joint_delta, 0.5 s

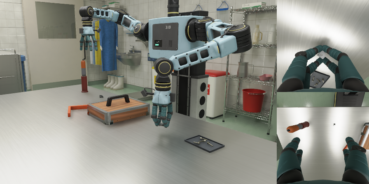R joints 26 114 -16 114 -66 91 105, 352 -435 307, 0 0 -100, 0 100 0, 112, tips 19 -66 131, 19 66 131, -19 66 131, -19 -66 131. L joints 73 66 -94 101 -101 72 -121, 451 324 42, 1 0 -100, -93 -37 -1, 0, tips 19 4 131, 19 -7 131, -19 -5 131, -19 5 131. Torso joints 677. Base. Camera 1092 961 366, -62 -76 -22, -77 63 -1

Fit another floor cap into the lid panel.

L519463520617485565687500t500500500i500501500m500502499r500499499 B500500500
